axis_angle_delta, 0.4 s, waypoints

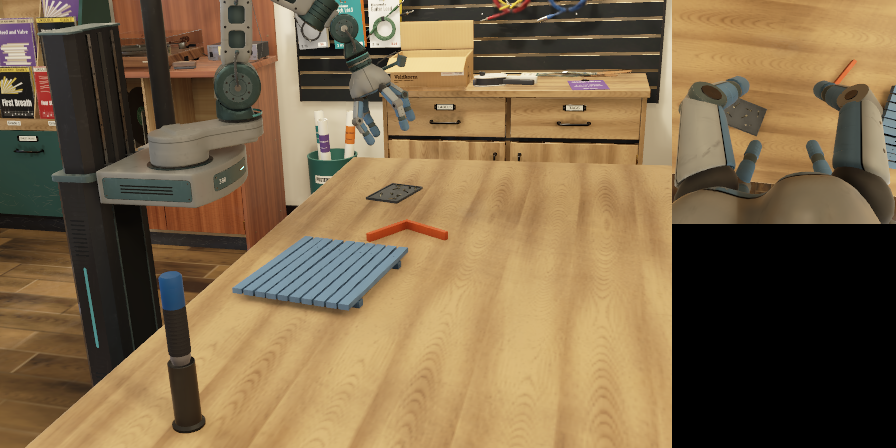R 515 240 977, 39 4 -92, -57 -77 -27, 115, tips 0 -71 159, 64 0 160, 0 63 160, -63 0 160. Base. Camera 994 -1666 1400, -30 90 -32, 95 30 -5

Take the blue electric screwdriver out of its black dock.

position: -1.5 -9.6 0.4; rotation: -0.16 0.09 -0.98 8.3; gripper: 13.4; thumb: 0.0 -0.5 -0.1; index: 1.1 0.0 -0.3; middle: 0.0 1.2 -0.2; ring: -1.1 0.0 -0.3
base: 0.0 0.0 0.0
